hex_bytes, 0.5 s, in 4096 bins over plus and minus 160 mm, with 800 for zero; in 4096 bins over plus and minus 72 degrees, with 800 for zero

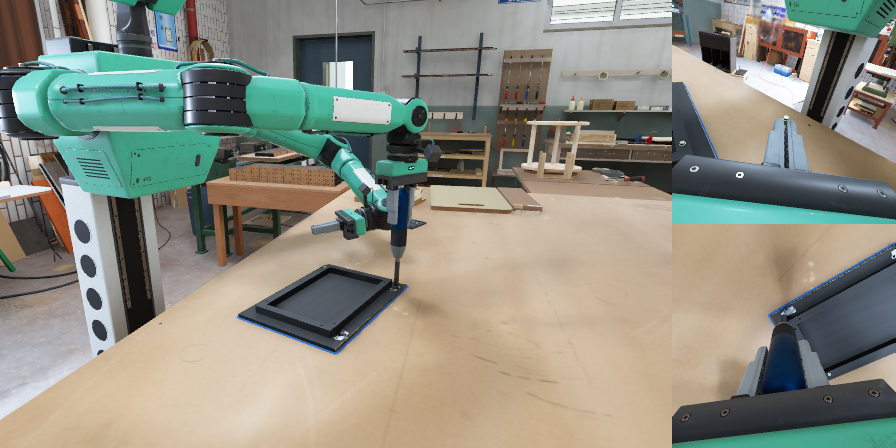R 137 221 829, 0 100 0, -78 0 -63, 34. L -51 309 1023, -94 13 -32, -32 0 95, 2. Base. Camera 391, 0 28 96, 100 0 0

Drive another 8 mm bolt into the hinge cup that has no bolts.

7FB7F56EE800800800FF87FC7FD7FB800800800FD5800800800
